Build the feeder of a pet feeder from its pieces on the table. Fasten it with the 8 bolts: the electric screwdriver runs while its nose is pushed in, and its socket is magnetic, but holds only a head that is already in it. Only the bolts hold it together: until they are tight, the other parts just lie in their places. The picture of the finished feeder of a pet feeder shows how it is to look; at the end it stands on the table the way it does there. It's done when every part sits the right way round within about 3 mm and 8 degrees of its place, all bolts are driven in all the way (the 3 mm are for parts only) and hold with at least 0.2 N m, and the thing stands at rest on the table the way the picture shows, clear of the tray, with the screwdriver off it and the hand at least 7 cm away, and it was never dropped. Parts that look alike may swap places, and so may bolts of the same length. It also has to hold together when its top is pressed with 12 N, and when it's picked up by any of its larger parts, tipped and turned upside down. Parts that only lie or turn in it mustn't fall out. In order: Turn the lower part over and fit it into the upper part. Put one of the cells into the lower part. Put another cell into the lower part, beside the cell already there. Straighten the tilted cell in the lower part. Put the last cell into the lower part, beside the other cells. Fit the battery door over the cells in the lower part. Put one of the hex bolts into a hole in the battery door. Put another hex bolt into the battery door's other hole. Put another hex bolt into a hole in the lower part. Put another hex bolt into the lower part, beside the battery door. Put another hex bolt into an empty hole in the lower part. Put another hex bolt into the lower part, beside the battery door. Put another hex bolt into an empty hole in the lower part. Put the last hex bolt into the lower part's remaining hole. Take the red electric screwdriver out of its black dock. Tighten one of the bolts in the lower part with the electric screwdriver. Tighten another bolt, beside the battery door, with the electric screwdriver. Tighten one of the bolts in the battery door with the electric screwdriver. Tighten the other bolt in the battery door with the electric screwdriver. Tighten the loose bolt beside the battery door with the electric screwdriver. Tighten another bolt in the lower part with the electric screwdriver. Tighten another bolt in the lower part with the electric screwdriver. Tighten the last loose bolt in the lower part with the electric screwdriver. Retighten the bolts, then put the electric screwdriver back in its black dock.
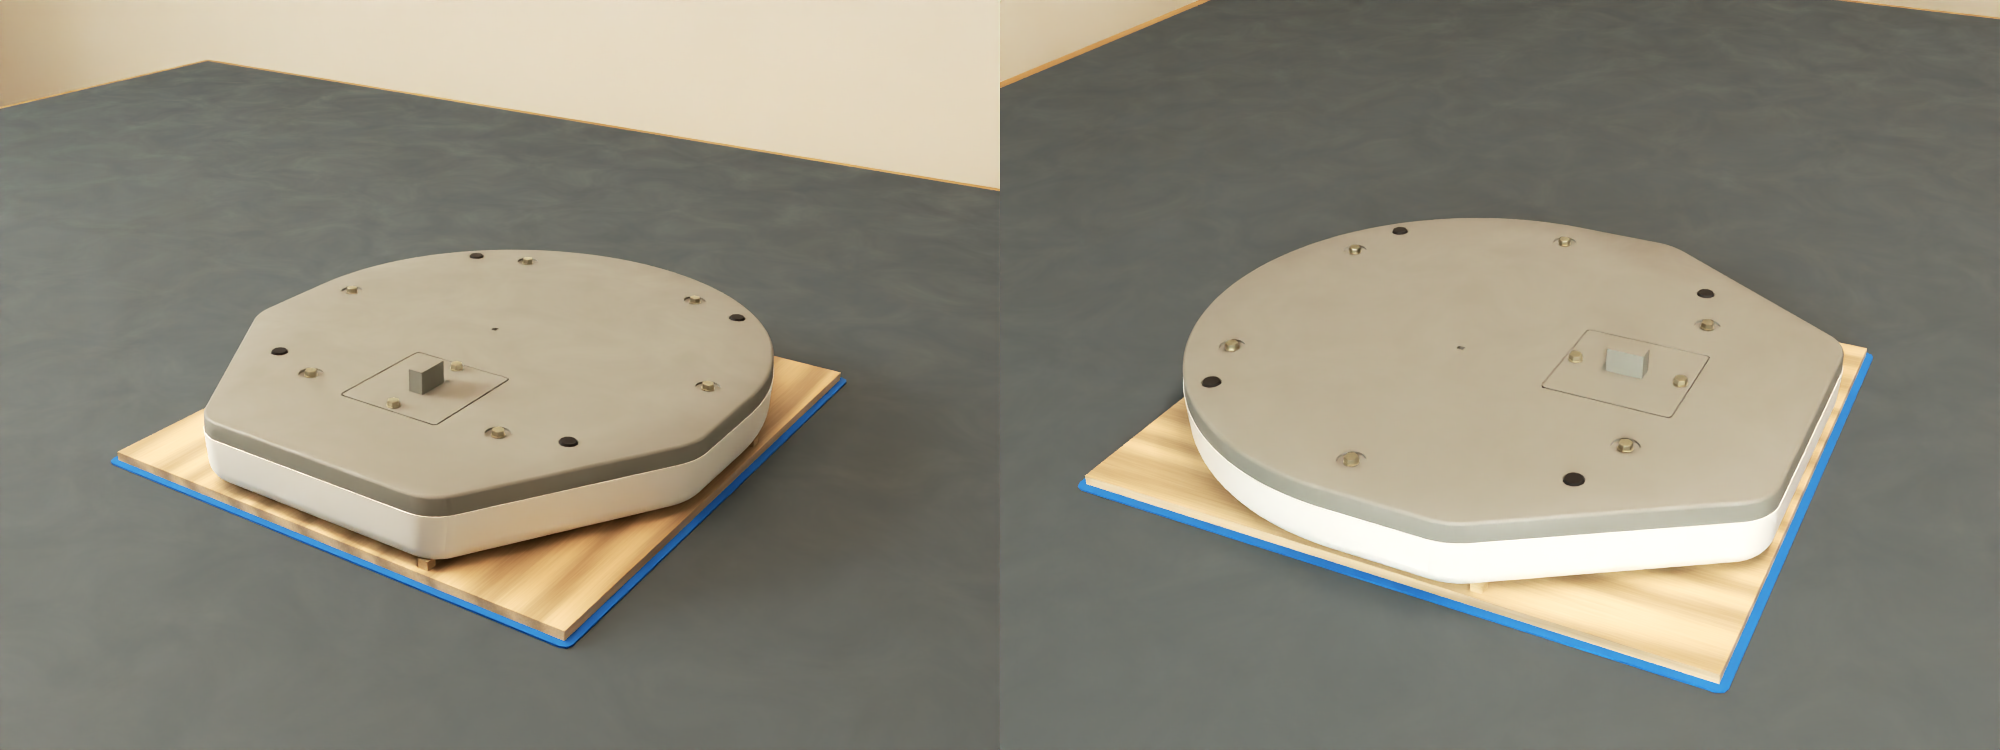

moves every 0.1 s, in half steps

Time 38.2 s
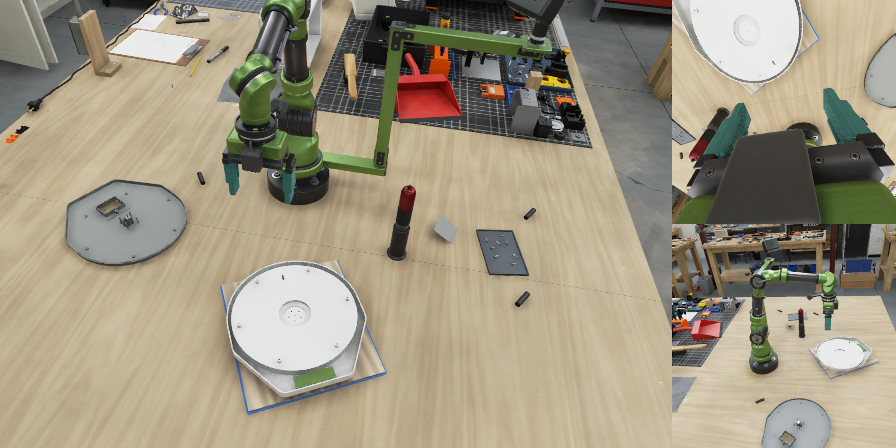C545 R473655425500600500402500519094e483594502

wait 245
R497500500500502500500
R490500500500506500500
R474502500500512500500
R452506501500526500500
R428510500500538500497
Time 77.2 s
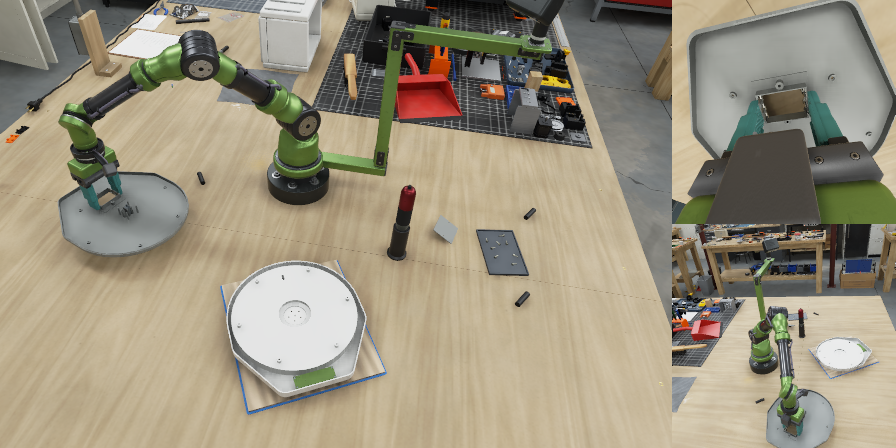C545 R369710478499600500553500585056e439616484

R544472409500448500500
R552478406500446500500
R556480410499444498500
R560482412500444497500
R560484412499442498500
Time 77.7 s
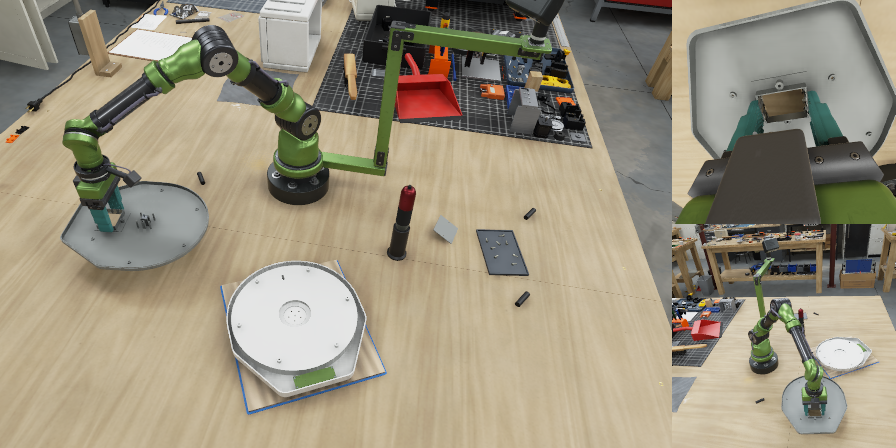C545 R383704452500600500500500600056e448612479

R564486414500442500500
R569484420500444500500
R574488423499444498500
R578492428500442497500
R581492431500442497500
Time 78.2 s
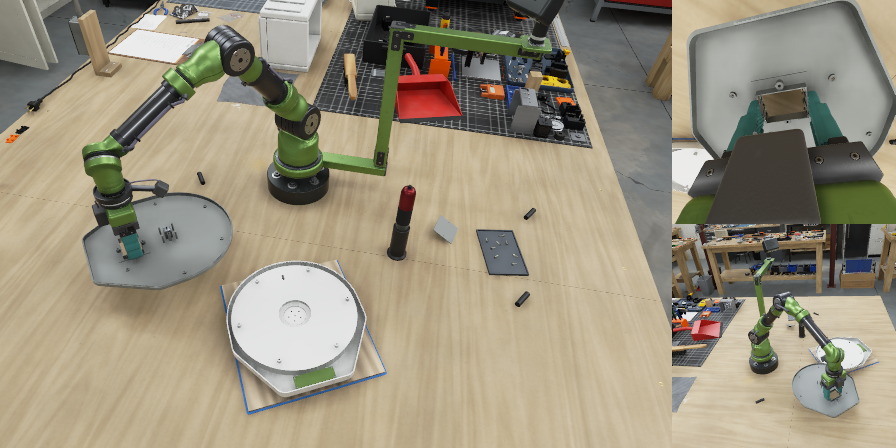C545 R402701430500600500447500585056e456610476

R583492434499442498500
R587494439500442500500
R590498442500442500500
R591498446502442499500
R593496452502442499500
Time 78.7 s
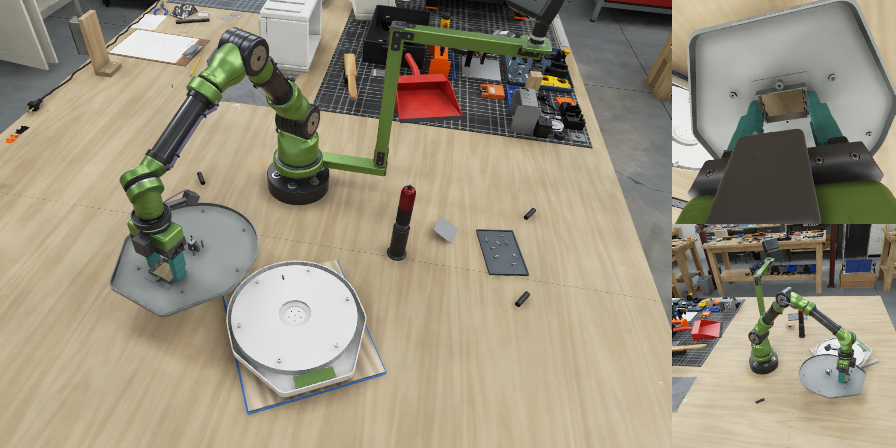C545 R426699413500600500410500544056e463609473

R597498457499442498500
R599500463499442498500
R600502467502442499500
R601502469502442499500
R603506475500442500500
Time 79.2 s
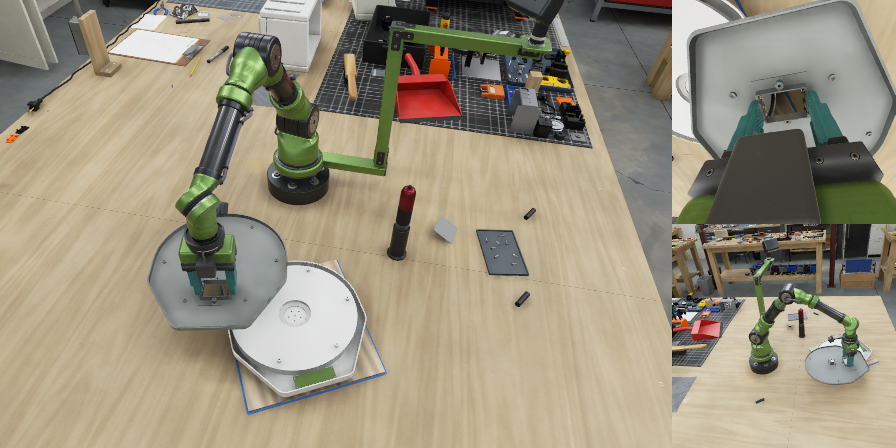C545 R450700403501600500400501495056e470609470

R604508482500442500500
R605508489500440500500
R606510493502440499500
R604516497500444500500
R597522501500448500500
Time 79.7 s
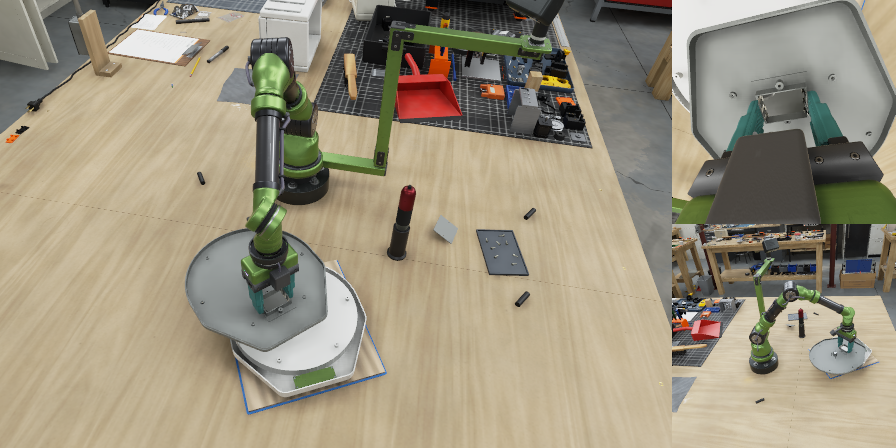C545 R478702399501600500418501442056e477609468

R574526502500460500500
R548528502502474499500
R526528500500486500500
R508528501501494502500
R498524501
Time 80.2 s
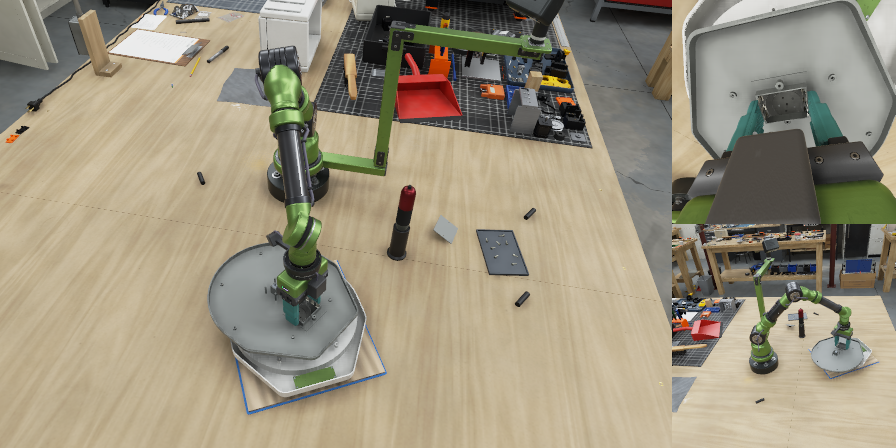C545 R493711399501600500438501422056e480612464

R498516501
R498508501
R498504501500500500519
hold
R500502500500500500500
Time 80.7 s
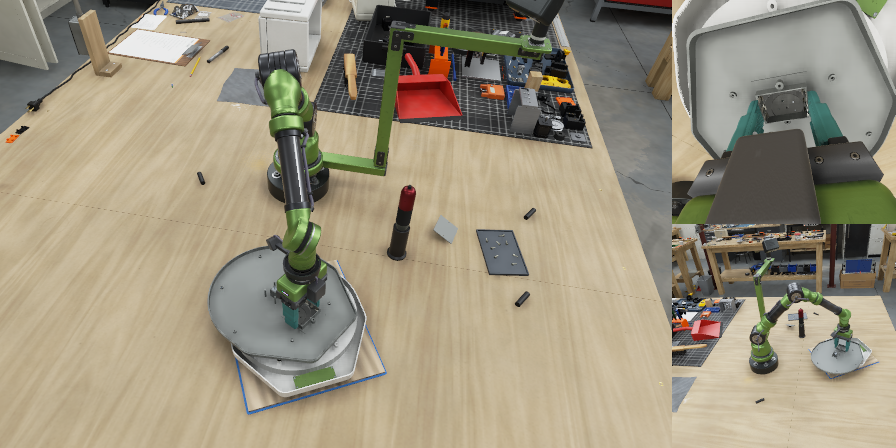C545 R493713399500600500438500422056e480613463

hold
hold
hold
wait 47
R500498500
R500492500
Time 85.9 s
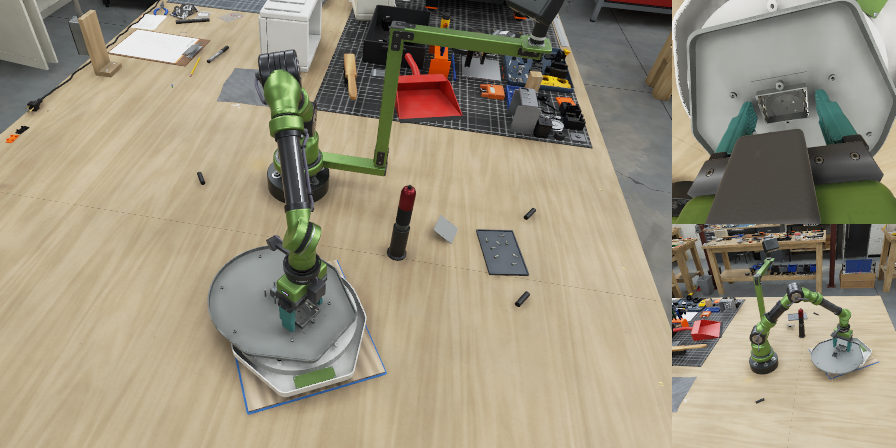C545 R493713399501600500438501422075e480613463

R500484500
R498468501
R494456502497504497497
R484450508492516491507
R471454518489528480490
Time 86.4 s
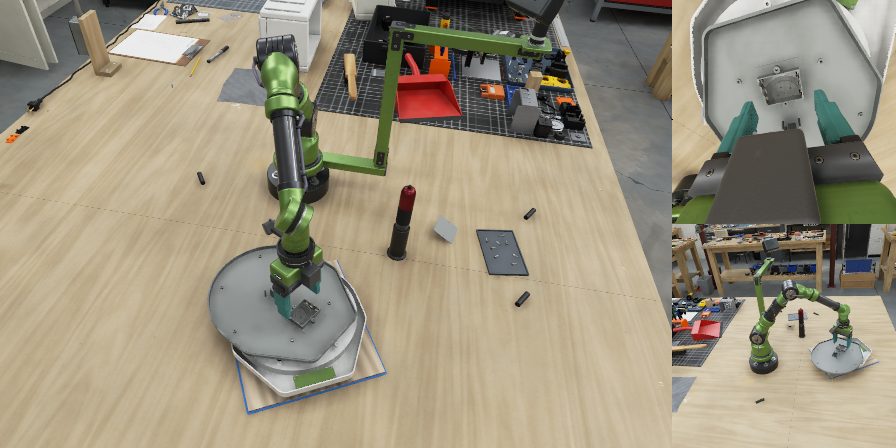C545 R490703401505600496432501427072e479608468

R454462530483540467494
R440472537481550458487
R433482542483554451500
R433490545487556446481
R433492547491554442500
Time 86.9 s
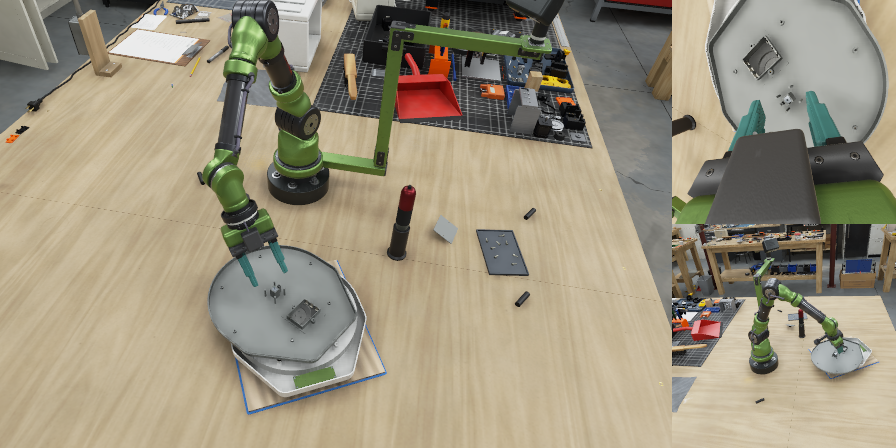C545 R474697412538588471410527465053e467600488

R433494550495552440493
R434498552496548436500
R435502553501544432493e430522516
R434506555505538431500e428534500
R435512556507534430494e426546486
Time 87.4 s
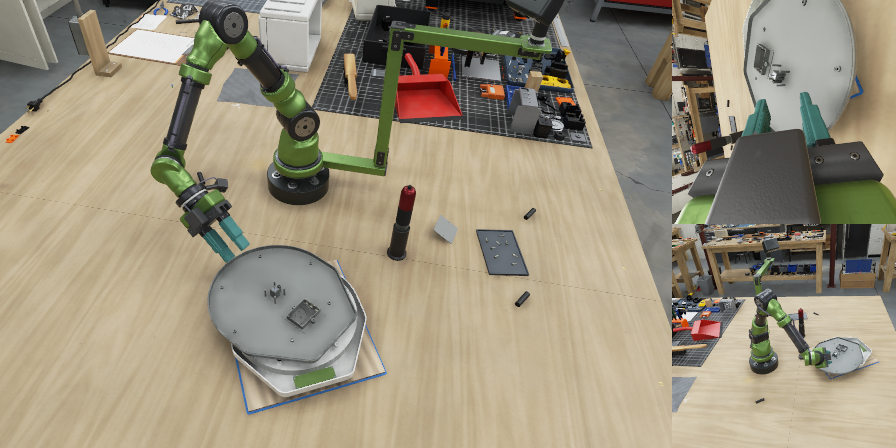C545 R456697426566554448436577499033e450604495

R438518554510528430500e423558473
R444526548511522434497e422570468
R459534539510514446500e429572473
R475540526508508460500e443568474
R492544509505504478500
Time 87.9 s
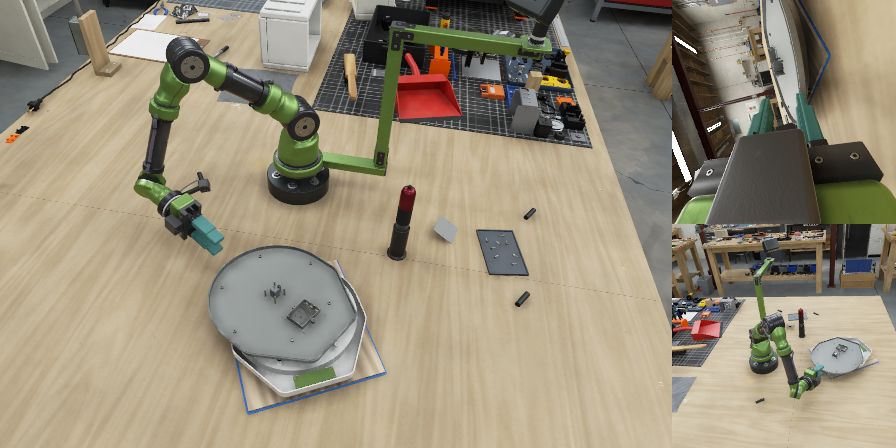C545 R445706437576522439482597513030e431621488

R506544495501502492500
R517536486
R523526481
R528518480
R529512482
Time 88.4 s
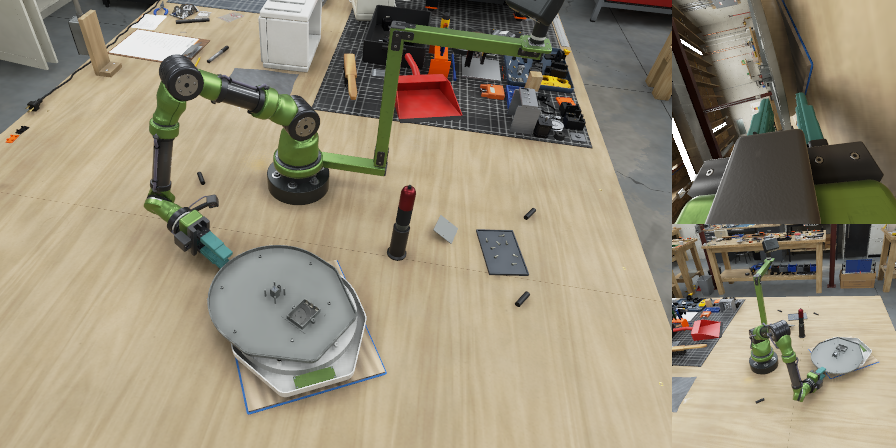C545 R450714433576521439483598513030e428629483

R528508480
R526506478
R525504480
R520504484
R511504488
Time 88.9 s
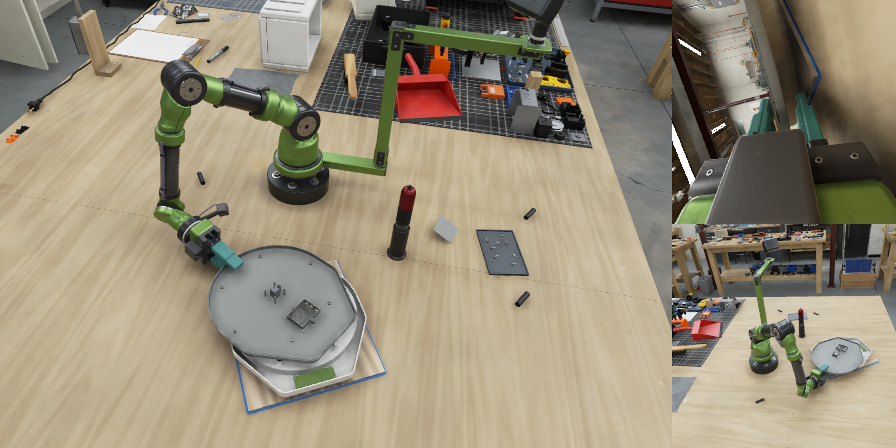C545 R456715428576521439483598513030e430629479

R505502493502500499469
hold
hold
hold
hold
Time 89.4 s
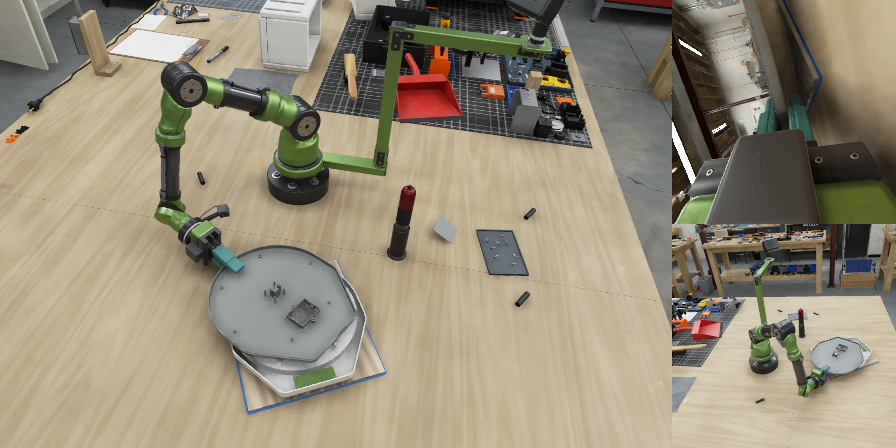C545 R457715427577521439484598513015e430629478

hold
hold
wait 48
R501496502
R500488503500500503500
R498474501503500503500
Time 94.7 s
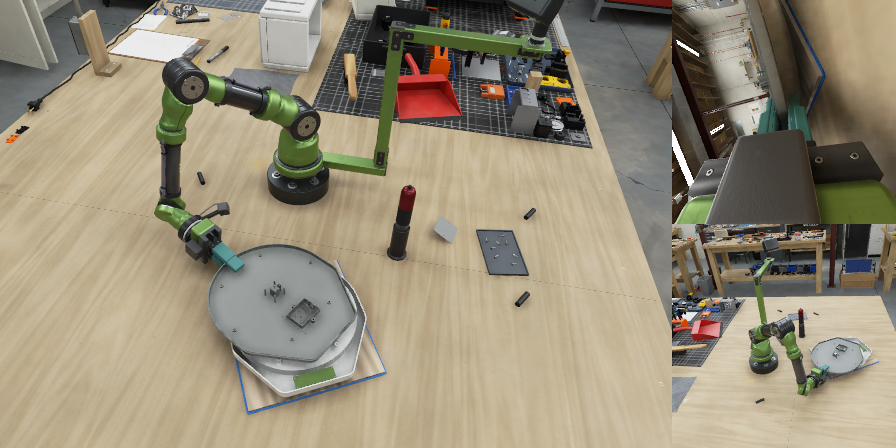C545 R457714427576523439482597514015e431628479

R498462501505500506500
R500450500508500509500
R505440496509500511500
R508428491511500517500
R516422484514500520500
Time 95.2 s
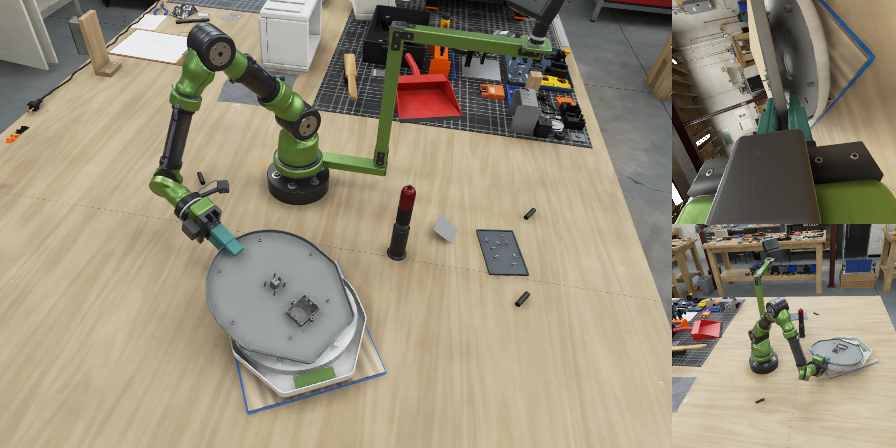C545 R458698426572538442470592524015e445612483

R525418480516500520500
R533416478518500522500
R538414471519498526500
R543414467519500526500
R548416471520504525500
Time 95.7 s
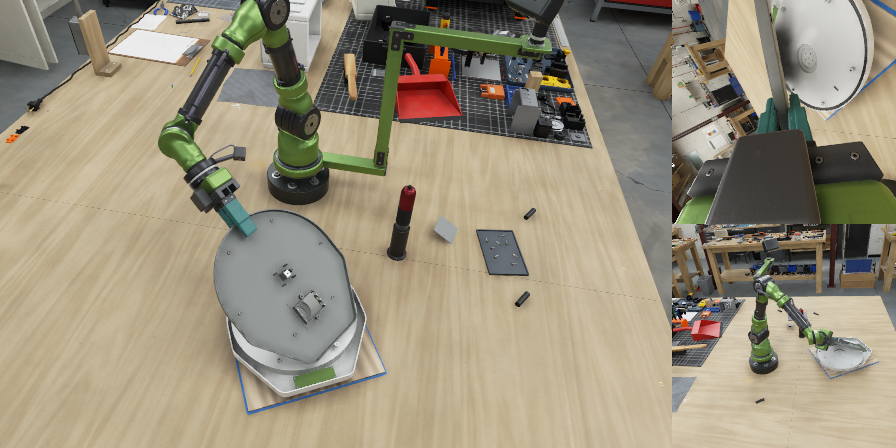C545 R467675419560564451451577540015e471596496

R552420478520508525500
R551424492520518525500
R551428505521526522500
R552432517522534518500
R553438521523538515500
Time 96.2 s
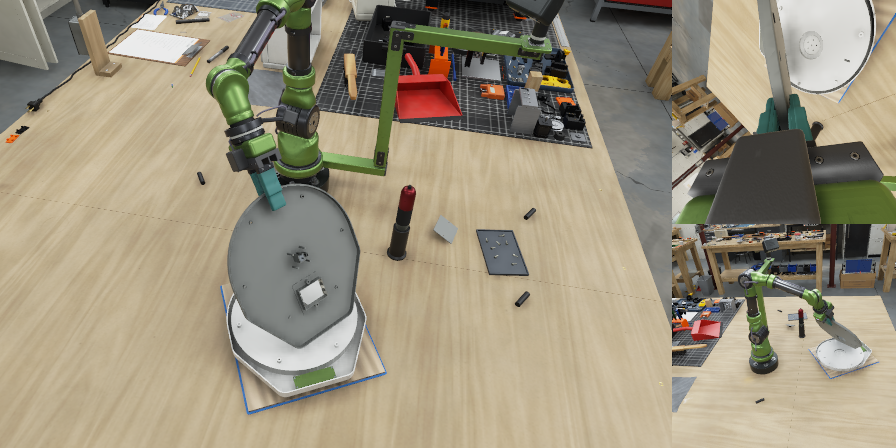C545 R481656419533584457448554566015e486593515

R547448516521542513500
R539458510522546511500
R532468507521548506500
R529474504519550505500
R528476500521550503500
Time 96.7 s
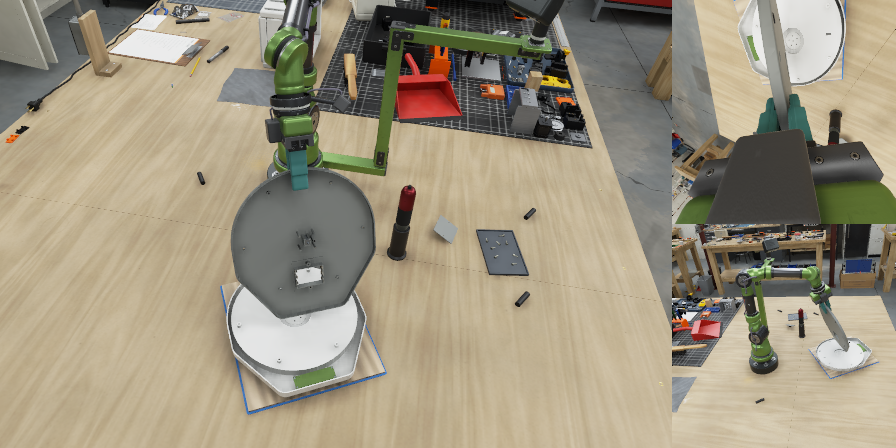C545 R491646422508594467479534592015e489593519

R524476498520550502500
R516480497520550499500
R508484494520550499500
R494490489520550496500
R484494487519550495500
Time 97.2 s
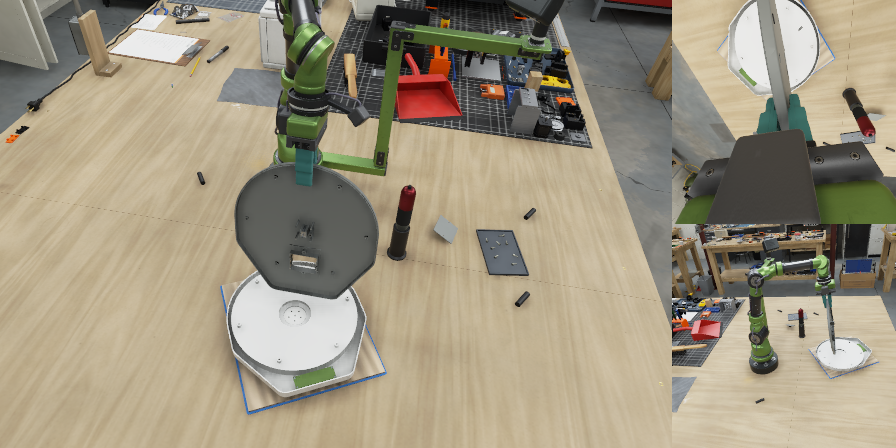C545 R493642420497599487525514596015e485593506

R479496484518550493500
R478496482516550492500
R476496481517550489500
R478496477517550489500
R478498474517548486500
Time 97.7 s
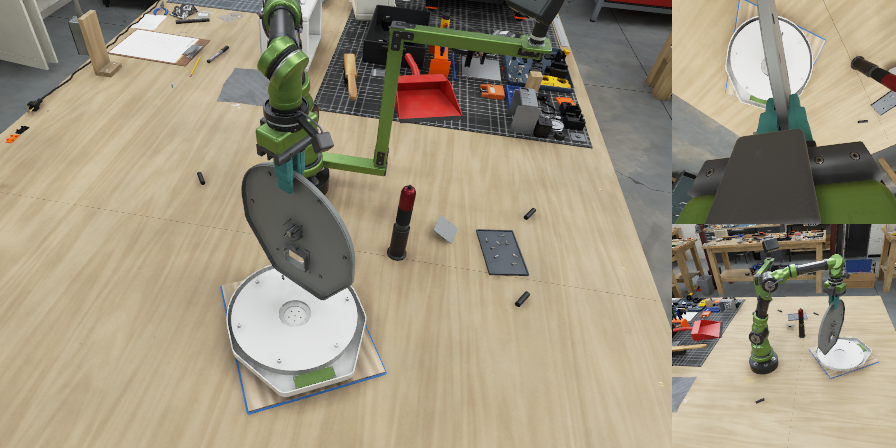C545 R487641415504600504567494574015e480597491

R482500471516548484500
R481502467514548483500e470526444
R482502466513548479500
R483502467512548477500
R487502472511548478500
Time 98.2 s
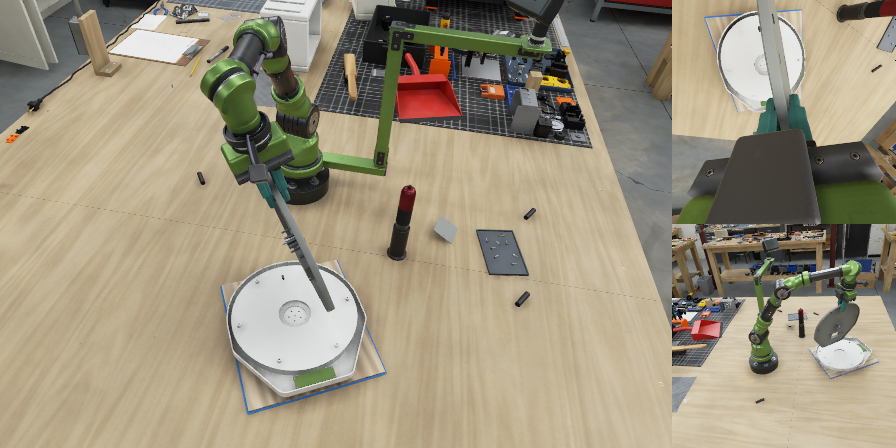C545 R482642406527596510589471536015e472604477

R491504479508548478500
R497506490505548478500
R502508499504548476500
R504508502502548475500
R503506503500548474500
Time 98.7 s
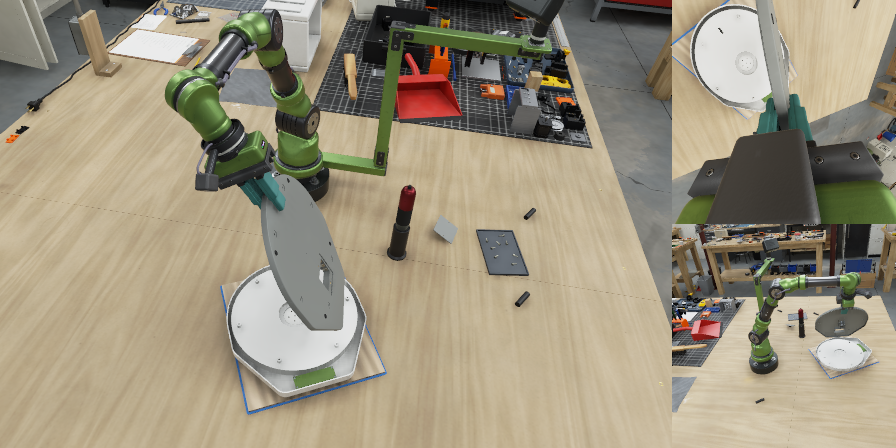C545 R481644404550587495586450493015e470602482

R501508504498548476500
R498512507495546475500
R493522511493542472500
R487536519489538470500
R480548526487534469500
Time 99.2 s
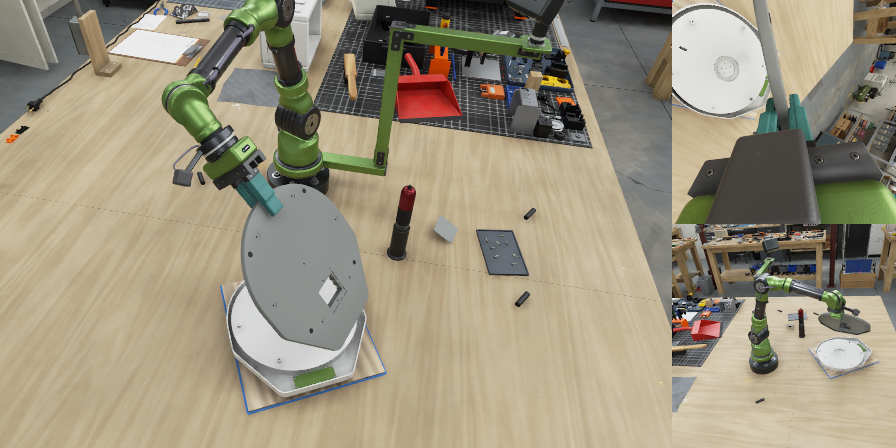C545 R480650407561573468565431468015e474596496

R471558534485530469500
R464564538482524468500
R456566541480514470500
R449568542479506471500
R448572540480502472500
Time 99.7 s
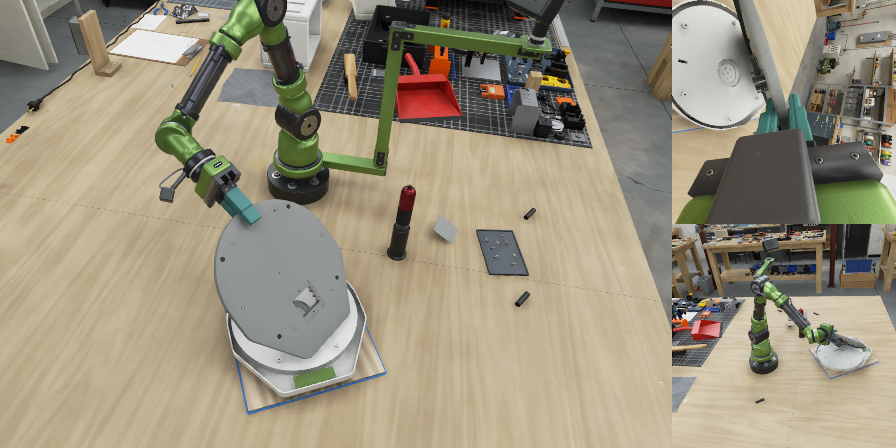C545 R468669418571543444534410474015e469596499

R449576539484500474500e412534466
R455578537486500480500
R461578532489500483500
R465576526491498486500
R471572521492498491500
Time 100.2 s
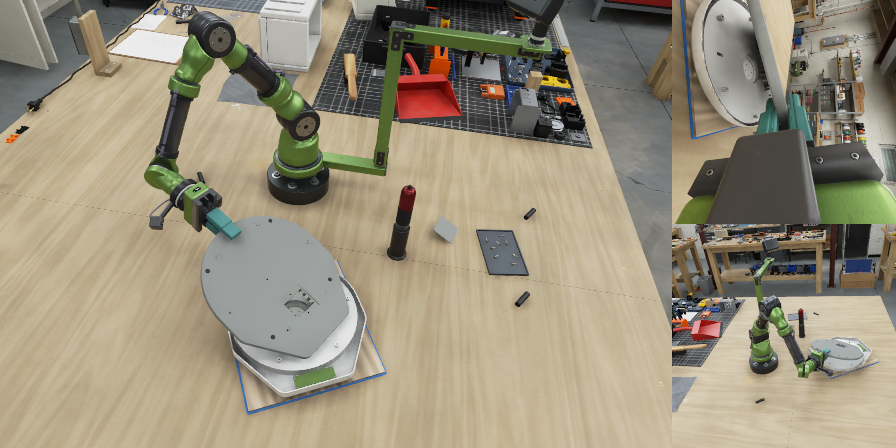C545 R457687426576523440518403486015e444609491

R478566518496500495500
R485560513500500497500
R489552509e462538495
R492542506
R495532504
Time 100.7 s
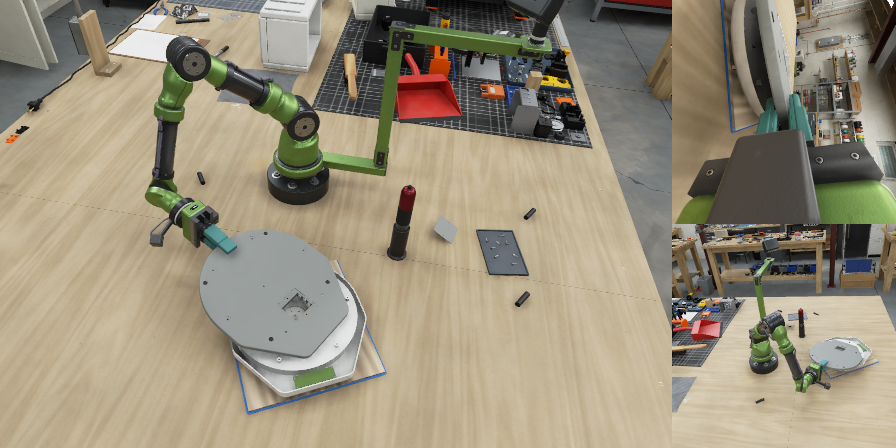C545 R453703430577519439515402488015e431621488

R496526501e493516482
R497520503
R497516503e502508483
R498510501
R500506500501500502517
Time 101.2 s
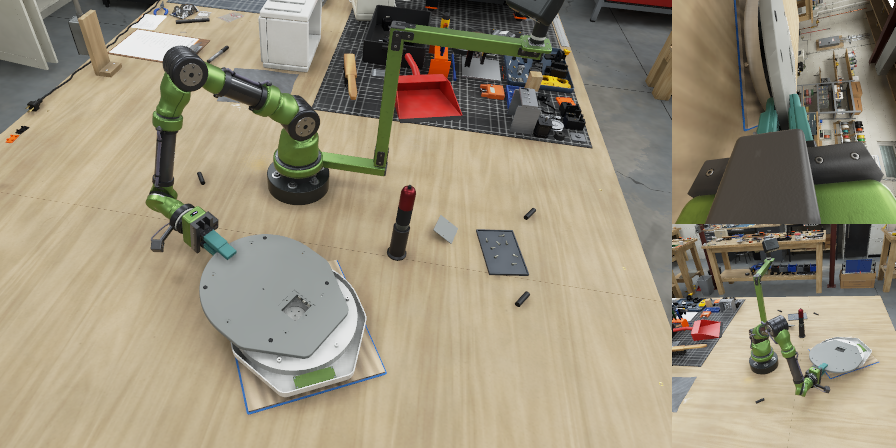C545 R453708430577519439515402488015e430624485

hold
hold
hold
hold
hold
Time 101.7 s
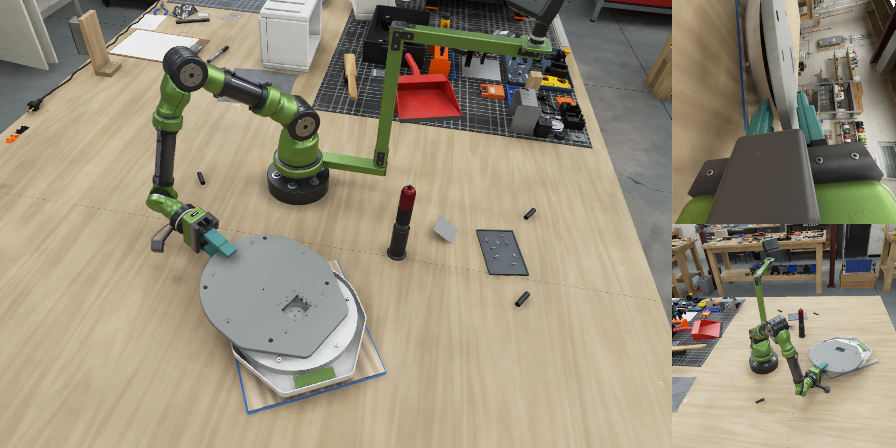C545 R453708430577520439515402488032e430624485

hold
hold
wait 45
R497498503
R492498506
R480496514
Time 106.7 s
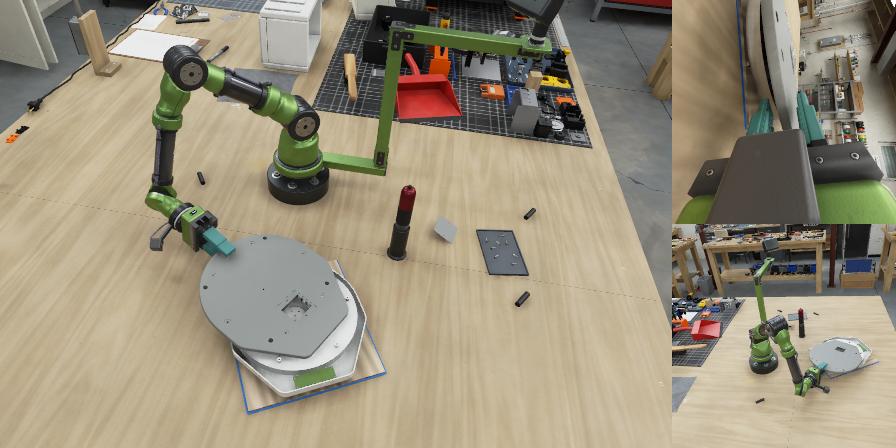C545 R452708431577520439515402487032e430624485

R468496521e495500509
R463488528e502496506
R461476532e506488508
R468460527498498501500e518476506
R476446517498496504503
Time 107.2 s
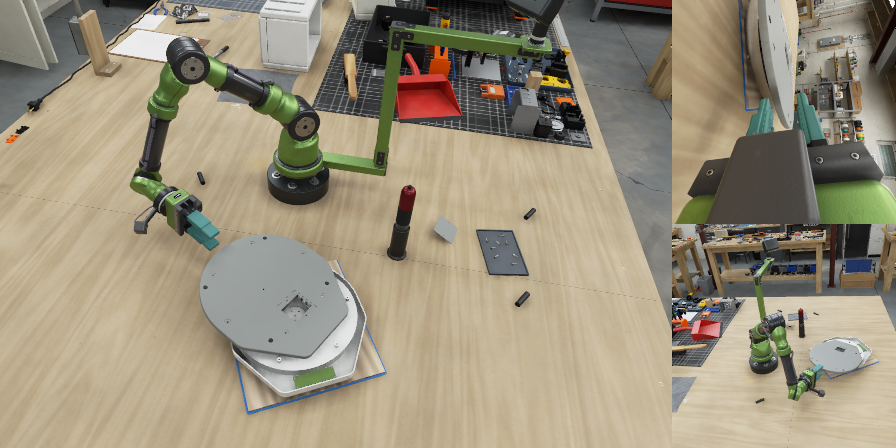C545 R442701439577521440517402488032e431621487

R497442503497488513500
R517448489495476522508
R538460474491460533500
R552476462487450544505
R559488459482442548500
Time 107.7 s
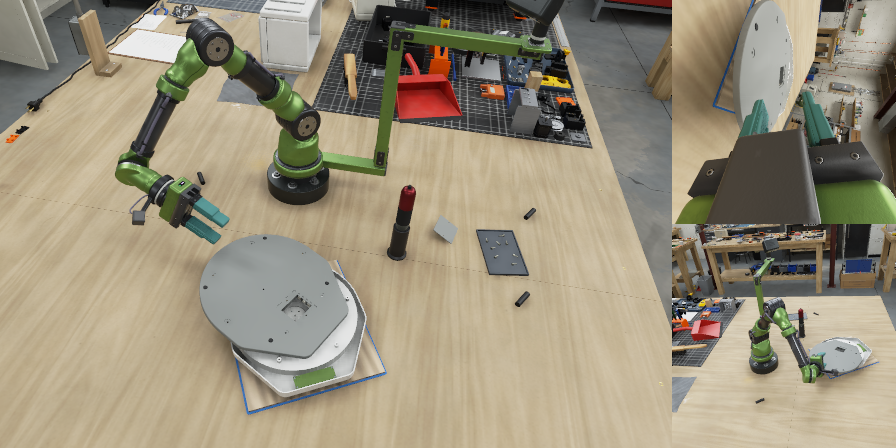C545 R450690433584541464546411506045e444611486

R559496459480438545505
R557498459477436542500
R554500461476434540504
R552504462476434537500
R550506464474432534505
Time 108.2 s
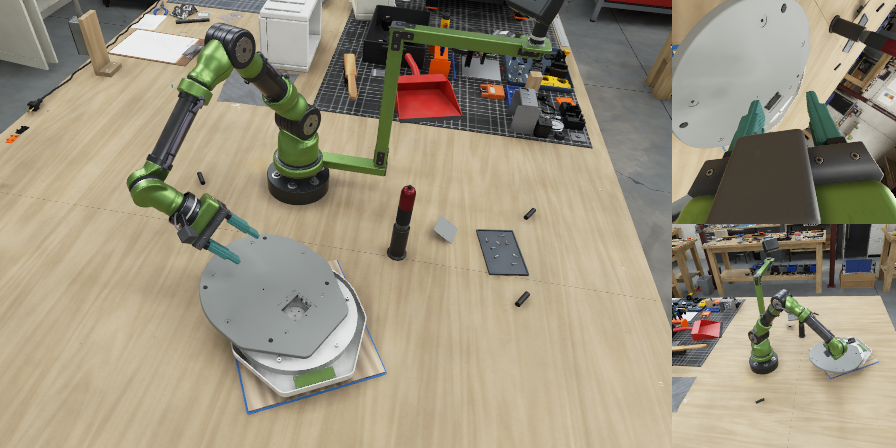C545 R464690423575567499558436551054e455608478

R550508464474432532500
R549508462474430529504
R548510461475430526500
R548514458475430526504
R548516458475428523500
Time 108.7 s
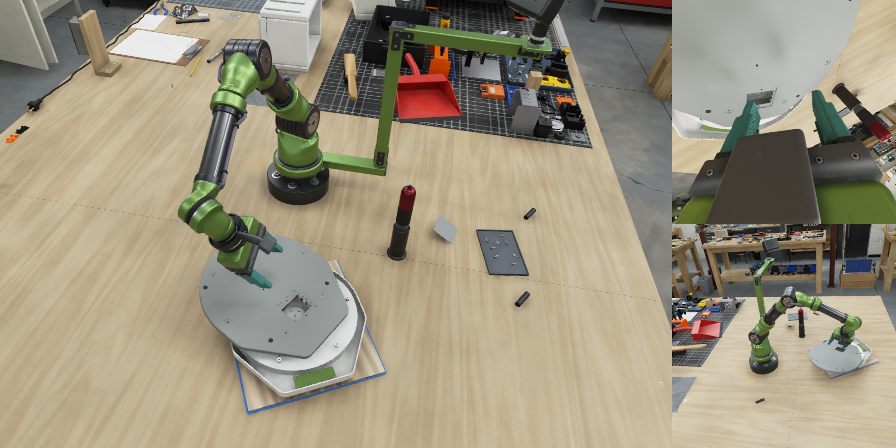C545 R478693411542588523516468593067e465611469

R549516459477426522505
R549518462477426522500
R549520462477426519504
R549522459478426518500
R551526458480426519503
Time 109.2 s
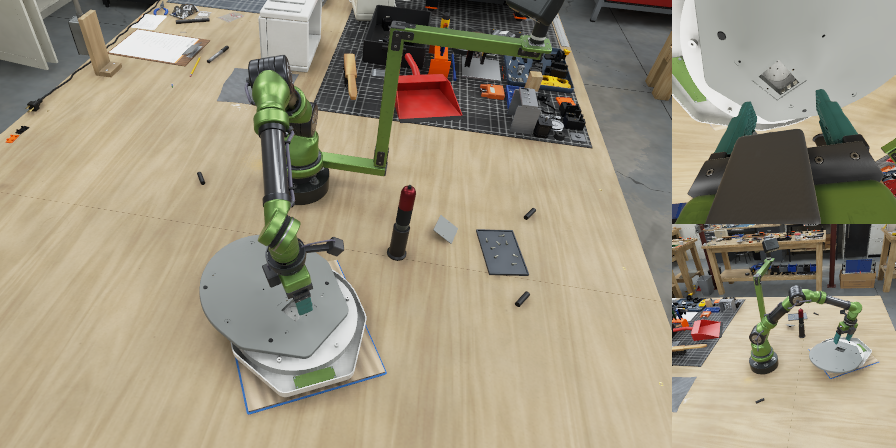C545 R491698400507598521453485587079e476615461

R549528462481432518500e536516481
R546526468481440515500
R534518475488456510500
R521510485492474506500
R508504494497488503500
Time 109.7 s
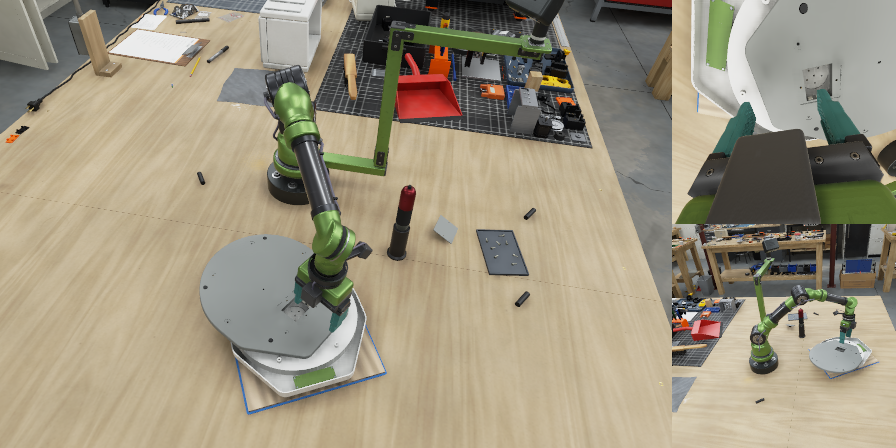C545 R501704393490599508423487562079e484618457

R503502497
hold
hold
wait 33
R498502501
R498504501
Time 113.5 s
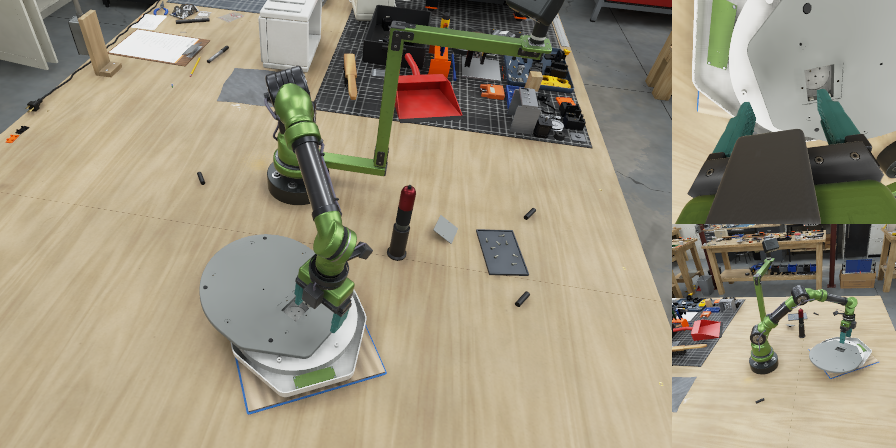C545 R501704393490599509422487562079e484618457

R501512502500498500500
R503522503
R501528504500498500500
R500530503499496498500
R497530503
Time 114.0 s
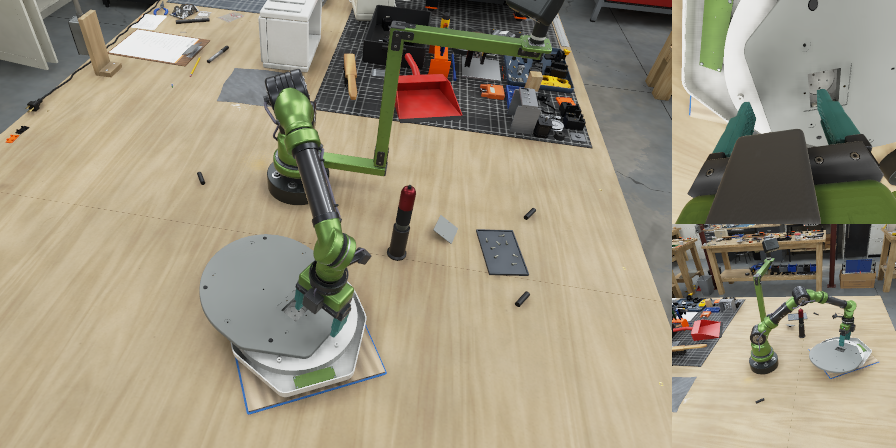C545 R501710394490599508421487560079e484620456

R498524501
R498518501
R498514501
R498512501
hold
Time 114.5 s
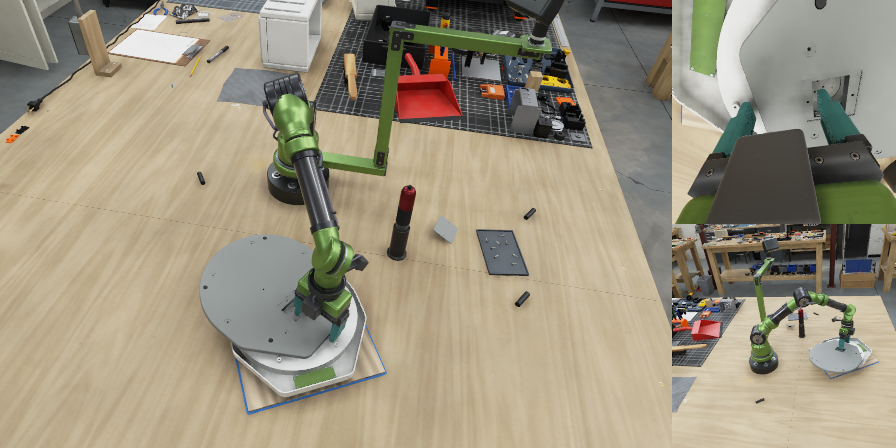C545 R500715394491599508421488560079e483621455

R500504500
R500502500500500500460
R500500500500500500460
R500498500500500500460
hold
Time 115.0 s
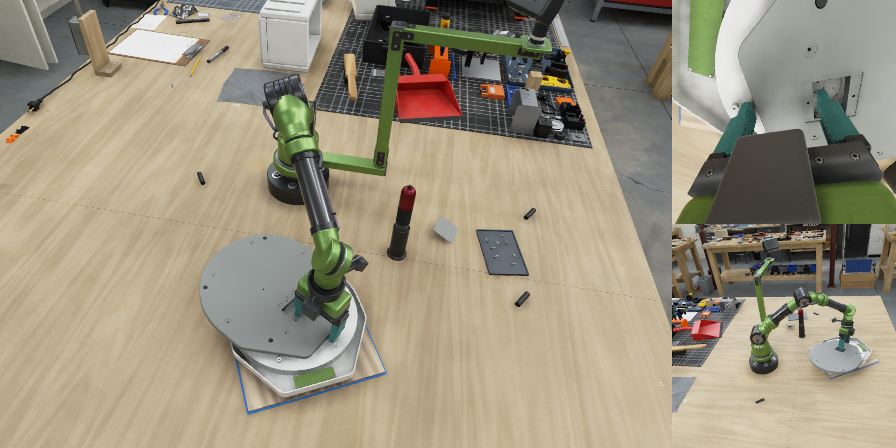C545 R500715394491599508421488560071e483621454

hold
R500500500500500500490
R500500500500500500490
R500500500500500500490
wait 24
R500496500
R500488500
R499480498
R499474496501504502500
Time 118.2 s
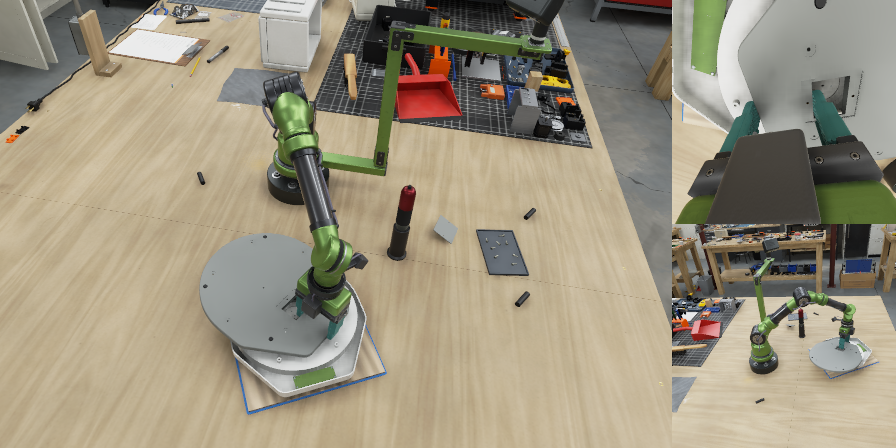C545 R500713394491599508421488560068e483620455

R500470490501508502500
R501472479499516498500
R501478466496526498500
R499484454495534497500
R499490449493538495500
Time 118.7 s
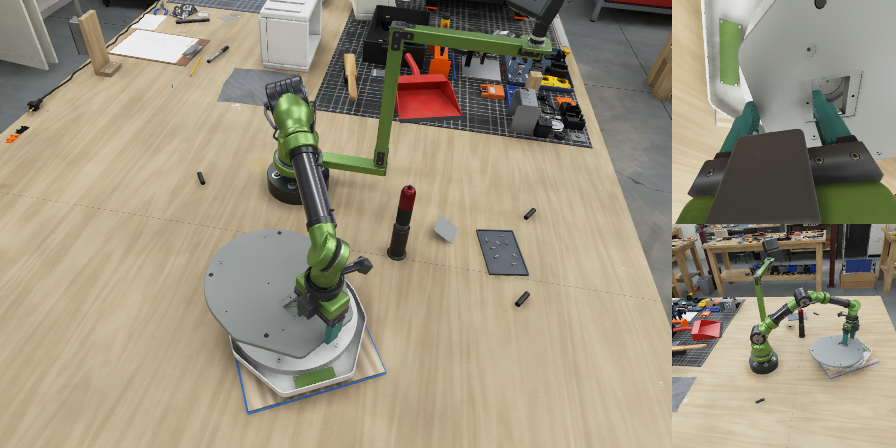C545 R500707387495600507434492574068e484623453

R497496446492540496500
R497502446492542496500
R496508451493536498500
R497512458494530499500
R498514473497520500500
